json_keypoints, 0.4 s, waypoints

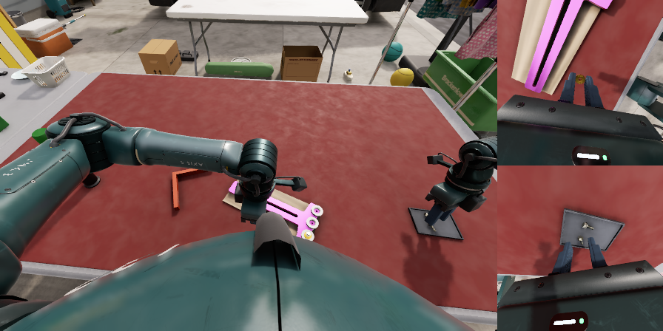R 386 -469 802, -22 -10 -97, 41 -91 0, 30. L 330 12 839, 0 0 -100, -100 8 0, 18. Base. Camera 105 7 1313, 63 6 -78, 10 -100 0
{"right": {"points": [412.8, -456.6, 918.4, 375.9, -446.0, 802.0, 396.8, -491.7, 802.1]}, "left": {"points": [329.7, 12.2, 958.9, 310.6, 13.9, 838.9, 348.6, 10.9, 838.9]}, "base": [0.0, 0.0, 0.000]}

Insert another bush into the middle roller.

{"right": {"points": [412.8, -456.8, 918.4, 375.8, -446.0, 802.0, 396.7, -491.8, 802.0]}, "left": {"points": [344.3, -104.4, 961.8, 329.4, -102.5, 841.9, 358.2, -104.9, 841.7]}, "base": [0.0, -0.1, 0.000]}
